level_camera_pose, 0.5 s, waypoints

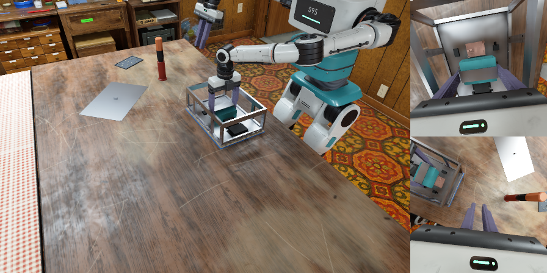R -24 524 1273, -28 95 -13, -71 -11 70, 20. L 79 710 1013, 0 100 0, 88 0 48, 101. Base. Camera 1522, 0 65 76, 100 0 0
R494631568472595487429489570020 L520677503500600500588500548101 B500500500

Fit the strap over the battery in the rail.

L520680503499600500588500548092
